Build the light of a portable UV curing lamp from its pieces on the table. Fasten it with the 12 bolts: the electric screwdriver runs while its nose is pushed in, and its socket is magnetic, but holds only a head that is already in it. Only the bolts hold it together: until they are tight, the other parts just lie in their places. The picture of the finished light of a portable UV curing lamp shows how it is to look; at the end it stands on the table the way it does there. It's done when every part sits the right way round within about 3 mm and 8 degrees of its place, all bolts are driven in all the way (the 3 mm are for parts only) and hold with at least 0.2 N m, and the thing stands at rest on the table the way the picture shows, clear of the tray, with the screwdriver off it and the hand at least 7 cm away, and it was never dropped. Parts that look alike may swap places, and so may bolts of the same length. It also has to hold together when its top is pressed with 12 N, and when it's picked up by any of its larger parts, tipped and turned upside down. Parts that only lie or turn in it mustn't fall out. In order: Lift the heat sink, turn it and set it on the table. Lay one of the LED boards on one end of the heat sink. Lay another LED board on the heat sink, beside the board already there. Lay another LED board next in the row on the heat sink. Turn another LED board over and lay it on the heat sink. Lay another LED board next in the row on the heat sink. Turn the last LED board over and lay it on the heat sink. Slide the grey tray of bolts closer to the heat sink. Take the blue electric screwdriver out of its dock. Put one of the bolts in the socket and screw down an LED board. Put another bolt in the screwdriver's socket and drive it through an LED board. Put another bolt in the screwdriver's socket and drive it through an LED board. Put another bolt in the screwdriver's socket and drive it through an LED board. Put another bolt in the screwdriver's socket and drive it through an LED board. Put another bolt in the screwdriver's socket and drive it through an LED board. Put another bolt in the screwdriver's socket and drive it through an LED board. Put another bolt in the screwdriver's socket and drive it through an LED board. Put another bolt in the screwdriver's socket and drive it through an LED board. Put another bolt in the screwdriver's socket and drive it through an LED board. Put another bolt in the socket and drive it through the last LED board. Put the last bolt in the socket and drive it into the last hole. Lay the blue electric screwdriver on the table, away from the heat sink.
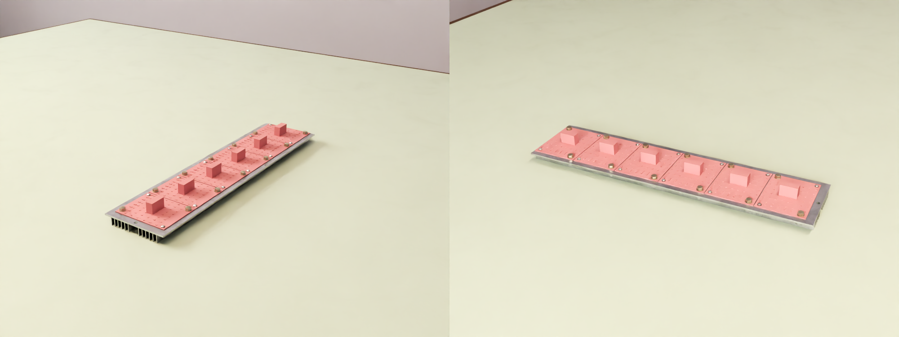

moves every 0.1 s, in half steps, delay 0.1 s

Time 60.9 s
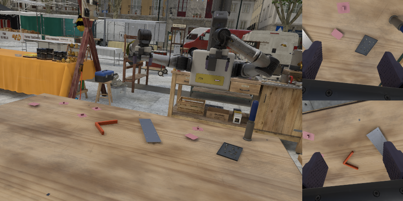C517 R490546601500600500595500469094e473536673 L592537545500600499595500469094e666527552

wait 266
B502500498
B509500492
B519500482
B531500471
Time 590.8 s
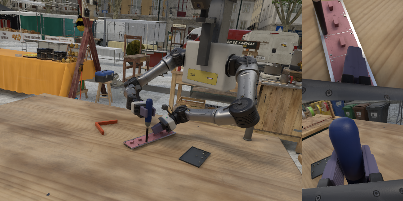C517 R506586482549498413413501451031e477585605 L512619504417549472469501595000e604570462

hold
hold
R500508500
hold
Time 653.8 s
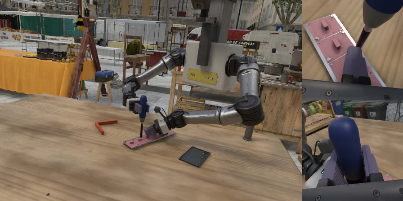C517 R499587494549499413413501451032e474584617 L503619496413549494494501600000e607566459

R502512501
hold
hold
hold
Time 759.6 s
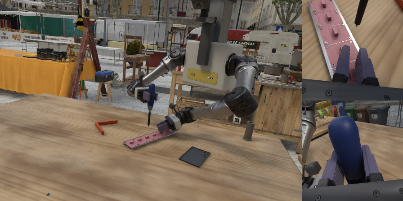C517 R508575503549498413413500451031e481593624 L519617510412542478476500597014e597558460

R498524499
R500508500
R500500500
hold
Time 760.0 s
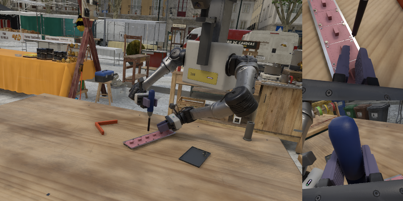C517 R508581503549498413413500451031e485597624 L519617510412542478476500597014e597558460

hold
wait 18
L498500499500502500486
R500502500 L494496495499506497500
R501504498 L486492488500510496500
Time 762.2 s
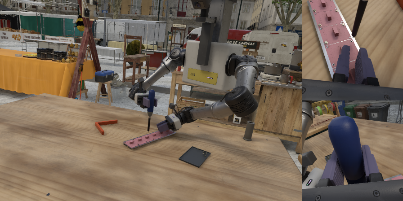C517 R508581503549498413413500451031e485597624 L519617510412542479477500597014e597558460

R502504496 L473488479500518491500
R501504498 L466488473502524488500
R498506499 L472502476503520490500
R498508499 L487520486501512494500
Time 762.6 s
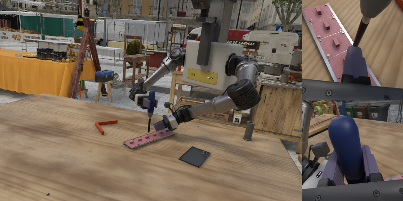C517 R509582503549498413413500451031e485598624 L514615506413548491490501600000e597550458

R500510500 L497526496
R502508501 L499516502500502500500
R500506500 L499508502
L500508500
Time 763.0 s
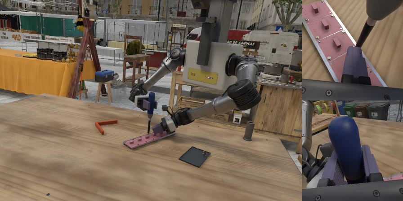C517 R509584503549498413413500451031e486599624 L513619505413549495494501600000e597550458

R499502497
hold
R503500499
R504500500
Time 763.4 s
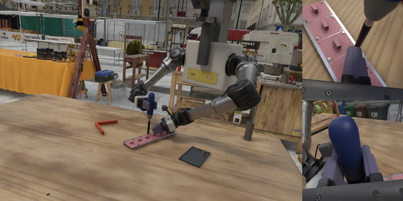C517 R508584502549498413413500451031e487599624 L512619505413549495494501600000e597550458

R503502504
R502502505
R497502505
hold
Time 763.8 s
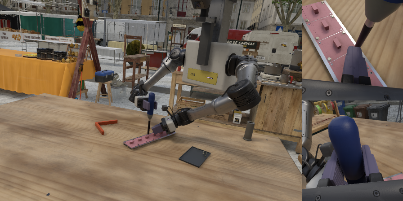C517 R509584503549497413413499451031e487599624 L512619505413549495494501600000e597550458

R497502501
R499504497
R501504498
R504502497
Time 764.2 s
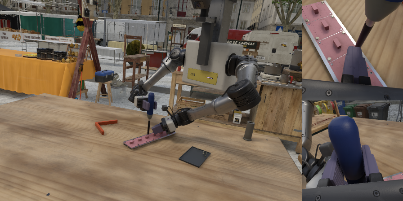C517 R508585503549498413413500451031e487599624 L512619505413549494494501600000e597550458

R502504501
R501504503
hold
hold
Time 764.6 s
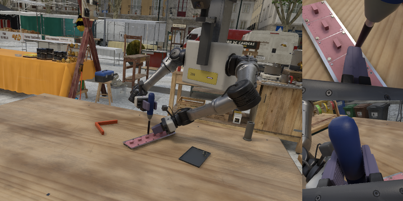C517 R508585503549498413413500451031e487599624 L512619505413549494494501600000e597550458

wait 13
R501504503
R502506501
hold
R502504501
R502502501
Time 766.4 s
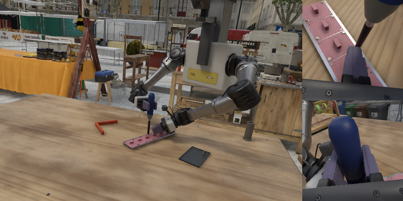C517 R508585503549498413413500451031e487599624 L512619505413549494494501600000e597550458

R502504501
hold
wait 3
R497504501
hold
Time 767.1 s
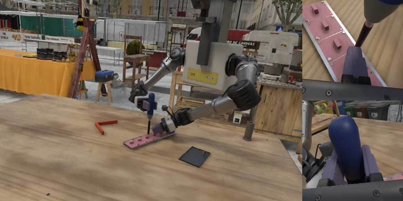C517 R509585503549498413413500451031e487600624 L512619505413549494494501600000e597550458

R498506504
hold
R499504506
R499504502
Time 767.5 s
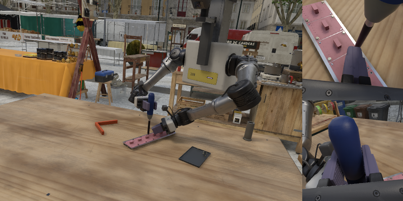C517 R508585503549497413413500451031e488600624 L512619505413549494494501600000e597550458

R500506500
hold
hold
hold
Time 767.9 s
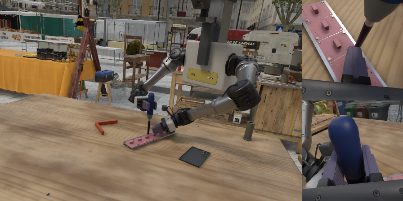C517 R508585503549497413413500451031e487600624 L512619505413549494494501600000e597550458

R501504503
R502504505
R503506506
hold
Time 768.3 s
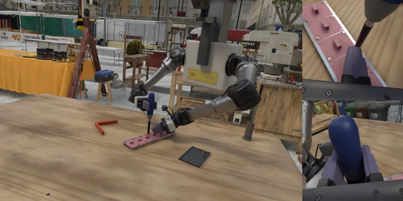C517 R508585503549497413413499451031e488600624 L512619505413549494494501600000e597550458

R504504502
hold
R504506502
R502506501
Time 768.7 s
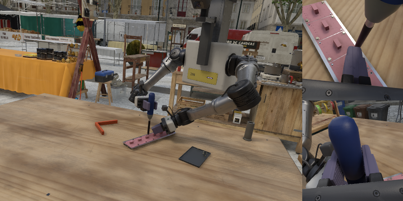C517 R509585503548497413413499452031e487600624 L512619505413549494494501600000e597550458

R503506499
hold
hold
R503504504
hold
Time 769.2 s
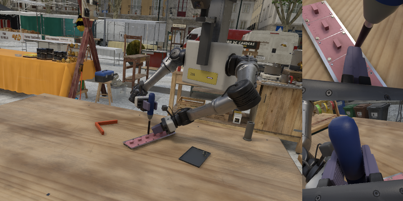C517 R509585502549498413413499451031e487600624 L512619505413549494494501600000e597550458

hold
R496506503
R494506503
R494506503
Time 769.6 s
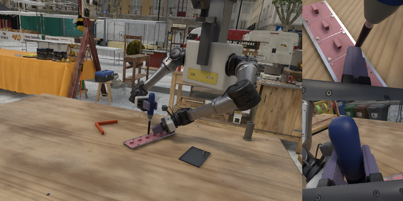C517 R509585503549497413413500451031e488600624 L512619505413549494494501600000e597550458

R501504503
hold
R503506504
hold
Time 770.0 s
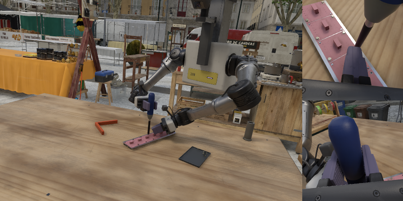C517 R509585503549497413413500451031e488600624 L512619505413549494494501600000e597550458

R501506503
hold
R497506505
R500506504
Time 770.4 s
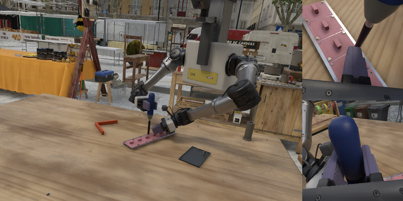C517 R509585503549497413413499451031e488600624 L512619505413549494494501600000e597550458

R501506503
hold
hold
hold
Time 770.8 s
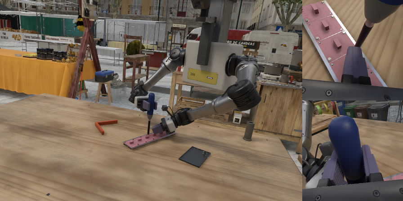C517 R508585503549497413413499451031e488600624 L512619505413549494494501600000e597550458

hold
R500506504
R501506507
R501506507
hold
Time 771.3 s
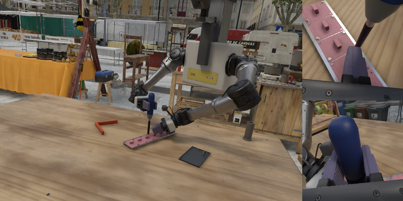C517 R508585503549497413413499451031e488600624 L512619505413549494494501600000e597550458

R503506504
R504506505
R505506503
R504506500
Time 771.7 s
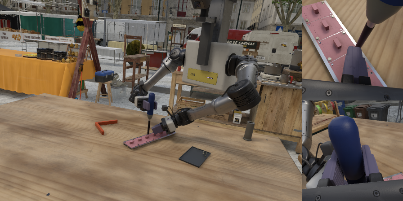C517 R509585503548497413413499452031e488600625 L512619505413549494494501600000e597550458

hold
R504506500
R505506498
R503500499
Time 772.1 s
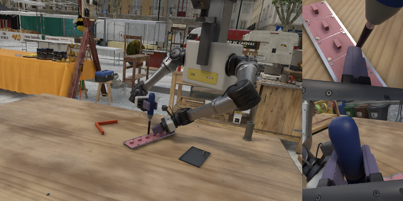C517 R509585503549498413413500451031e487600624 L512619505413549494494501600000e597550458

R500500500
R499502502
R502504501499500502500
R502506501501500503500
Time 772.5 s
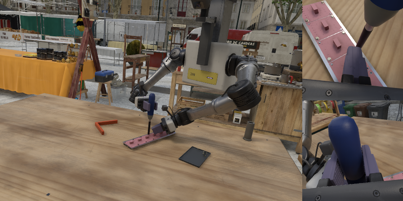C517 R509585503549498413413500451031e487600624 L512619505413549494494501600000e597550458

hold
R499506502
R499508502
hold
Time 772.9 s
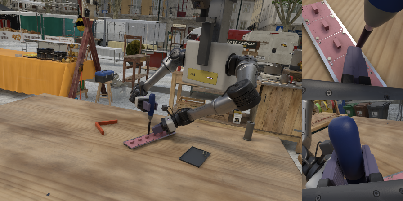C517 R509586503549499413413499451031e487600624 L512619505413549494494501600000e597550458

R502506501
R502506501
hold
hold
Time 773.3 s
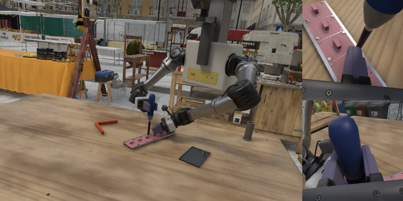C517 R509586503549499413413499451031e487600624 L512619505413549494494501600000e597550458

R502500501500500500500 L502500501500500500500
hold
hold
hold
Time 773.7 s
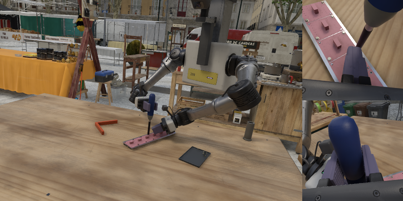C517 R509586503549499413413499451031e487599624 L512619505413549495494501600000e597550457

hold
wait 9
R501500498
hold
R502500501
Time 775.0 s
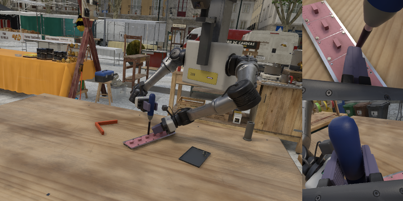C517 R509586503549499413413499451031e487599624 L512619505413549494494501600000e597550458

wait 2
R500502500
hold
R498502499
R499504497
R501504498
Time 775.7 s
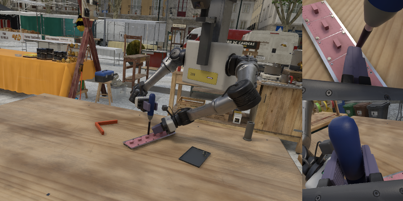C517 R509586503549499413413499451031e487599624 L512619505413549494494501600000e597550458

R504502500
R505502503
R504502505
R500504504
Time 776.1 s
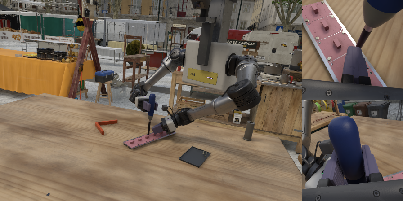C517 R509586503549499413413499451031e487599624 L512619505413549494494501600000e597550458

R496504503
R496504500
R497504496
R501504498
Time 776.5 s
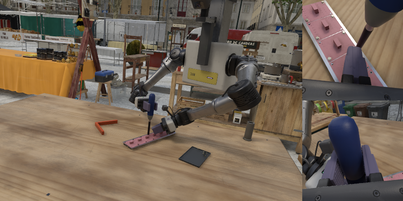C517 R509586503549498413413499451031e488600624 L513619505413549494494501600000e597550458

R503504499
R504506502
R502508501
R502510501
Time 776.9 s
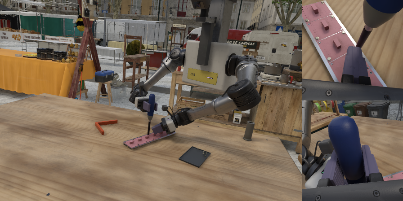C517 R509586503549499413413499451031e487600624 L512619505413549494494501600000e597550458

R503510499
R504510500
hold
hold
